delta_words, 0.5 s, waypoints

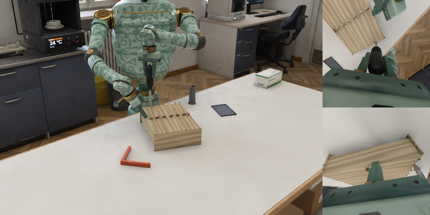R -84 734 1532, 49 86 13, -26 0 97, 0. L -61 564 1666, 0 100 0, -90 0 43, 35. Base. Camera 834, 0 41 91, 100 0 0

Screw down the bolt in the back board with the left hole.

R down 4 away 1 tipaway 0 open 1 L down 8 tipaway 0 close 35
